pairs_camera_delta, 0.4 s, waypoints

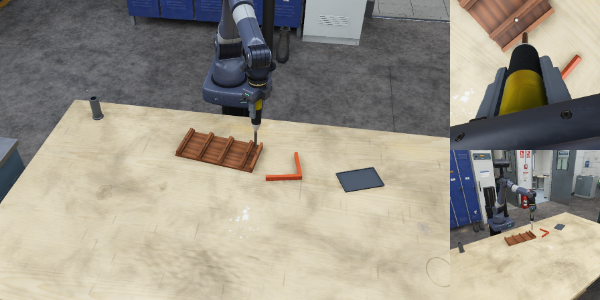R 111 -134 1686, 2 74 67, 65 -52 55, 35. Base. Camera 1256, -2 -74 -67

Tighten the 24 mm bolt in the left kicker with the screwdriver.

position x=+1 y=+5 z=+3 grip=-35 | base forward=+0 left=+0 turn_left=+0.0
